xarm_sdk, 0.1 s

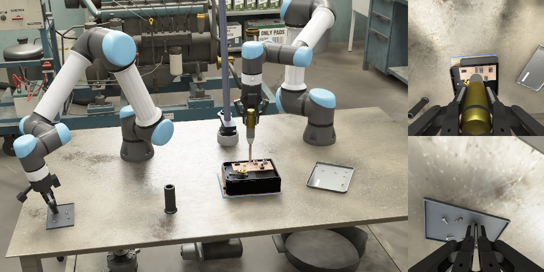R 489 -728 30, -8 19 -98, -92 -39 0, 2. L 344 29 255, 1 -1 -100, 12 99 -1, 37. Camera 2127 -376 1045, -90 11 -43, 14 99 -3
right.set_servo_cartesian([489.5, -727.8, 29.9, 179.8, 11.7, -67.1])
right.set_gripper_position(20)
left.set_servo_cartesian([343.8, 29.0, 255.4, -179.5, 0.5, 173.3])
left.set_gripper_position(364)

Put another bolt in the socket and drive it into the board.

right.set_servo_cartesian([489.4, -727.6, 29.0, 179.8, 11.8, -67.1])
right.set_gripper_position(0)
left.set_servo_cartesian([344.0, 29.2, 252.0, -179.5, 0.3, 173.3])
left.set_gripper_position(272)
